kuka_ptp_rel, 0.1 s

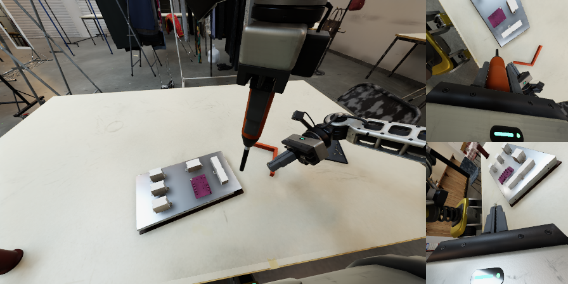R joints 55 78 -76 105 -32 71 -65, 323 -213 111, -23 89 -40, 84 -2 -55, 2. L joints 131 -4 -93 87 -49 87 -35, 292 -106 311, 0 0 -100, 82 -57 0, 34. Torso joints 335. Base. Head -8 46. Camera 120 -12 449, 69 -10 -72, -15 -99 0

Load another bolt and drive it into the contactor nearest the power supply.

R: PTP_REL {A1 -1.47, A2 -0.60, A3 0.89, A4 1.03, A5 1.09, A6 -0.84, A7 -7.39}
R: GRIP(0.0)
L: GRIP(0.0)
